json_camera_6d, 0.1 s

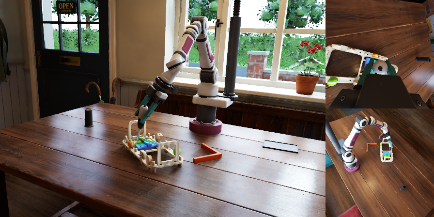R -88 32 1121, -55 78 28, -52 -59 62, 35. Camera 471, 3 -97 -24
{"arm": {"position": [-0.088, 0.032, 1.121], "rotation": [-0.650, -0.194, -0.735, -0.520, -0.593, 0.615], "gripper": 0.035}}

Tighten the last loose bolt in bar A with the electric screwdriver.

{"arm": {"position": [-0.098, 0.016, 1.136], "rotation": [-0.670, -0.234, -0.705, -0.544, -0.491, 0.680], "gripper": 0.001}}
